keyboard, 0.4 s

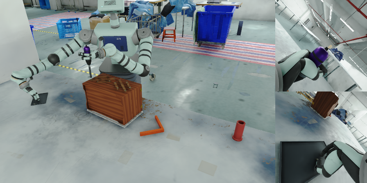R -730 748 1252, 9 99 10, 78 -1 -63, 5, tips 15 27 90, 15 53 92, 5 37 59. L -344 385 1131, -99 -9 -14, -14 -5 99, 0, tips 11 -38 96, 17 -26 97, 5 -37 69. Base. Camera 750, -2 49 87, 100 4 0

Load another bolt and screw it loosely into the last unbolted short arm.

R> d13 s6 q1 middle 0 0 1 L> index -1 0 1
